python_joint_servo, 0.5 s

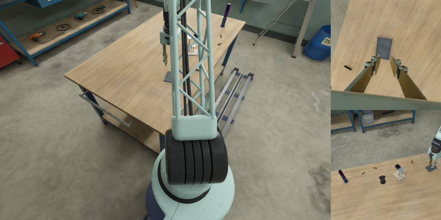R joints 55 49 98 0 33 18, 498 -662 113, -1 1 -100, 95 30 0, 40. Torso joints 166. Base. Camera 19 149 825, 31 -49 -81, -84 -54 0
arm.servo_j([0.956, 0.862, 1.708, 0.001, 0.585, 0.309])
arm.gripper.move(0.040)
torso.move(0.166)
base.move(0.000, 0.000, 0.000)

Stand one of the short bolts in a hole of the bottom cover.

arm.servo_j([0.960, 0.906, 1.691, -0.001, 0.540, -0.013])
